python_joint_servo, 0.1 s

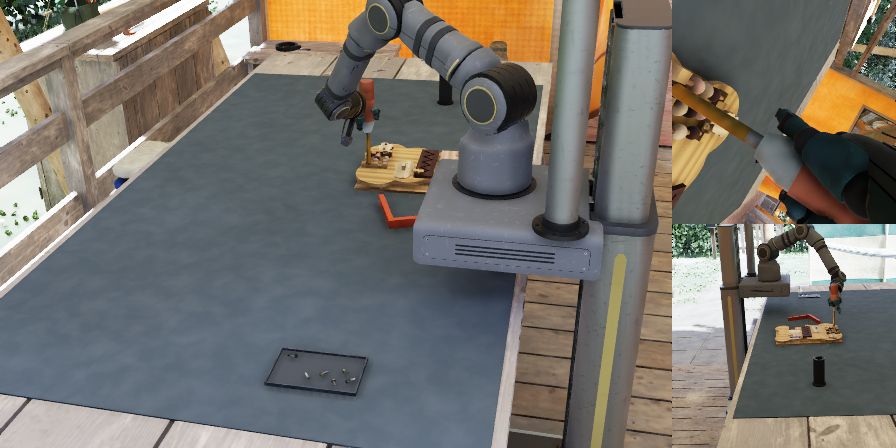R joints 30 57 -7 87 -88 57 61, 353 -436 140, -75 -52 -40, 60 -80 -8, 0, tips 57 79 66, 17 26 68, 4 21 56. Torso joints 588. Base. Camera -45 1407 831, 25 -85 -46, -97 -26 -4
arm.servo_j([0.517, 0.996, -0.126, 1.513, -1.531, 0.991, 1.072])
arm.gripper.move(0.000)
arm.move_thumb(0.057, 0.079, 0.066)
arm.move_index(0.017, 0.026, 0.068)
arm.move_middle(0.004, 0.021, 0.056)
torso.move(0.588)
base.move(0.000, 0.000, 0.000)

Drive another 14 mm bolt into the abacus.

arm.servo_j([0.516, 1.004, -0.126, 1.510, -1.531, 0.992, 1.072])
arm.move_thumb(0.054, 0.080, 0.068)
arm.move_index(0.018, 0.025, 0.060)
arm.move_middle(0.005, 0.025, 0.051)
